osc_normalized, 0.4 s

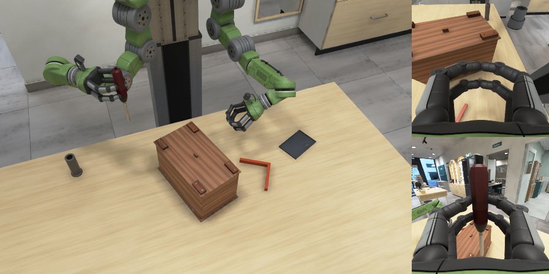R 477 -328 1256, 71 70 8, 71 -71 -2, 20, tips 19 -19 145, 18 17 145, -18 18 146, -18 -18 145. L 486 52 964, -9 -85 -52, -99 11 -1, 0, tips 18 7 130, 18 -6 130, -18 -7 129, -18 7 129. Base. Camera 1341 -361 1988, -61 23 -76, 34 94 0

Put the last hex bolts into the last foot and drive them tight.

[0.000, 0.000, 0.000, 0.000, 0.000, 0.000, 0.93, 0.000, 0.000, 0.000, 0.000, 0.000, 0.000, 0.000, 0.000, 0.000, 0.000, 0.000, 0.000, -0.094, -0.503, 0.174, -0.386, 0.056, -0.054, 1.00, 0.000, 0.000, 0.000, 0.000, 0.000, 0.000, 0.000, 0.000, 0.000, 0.000, 0.000, 0.000, 0.000, 0.000, 0.000]
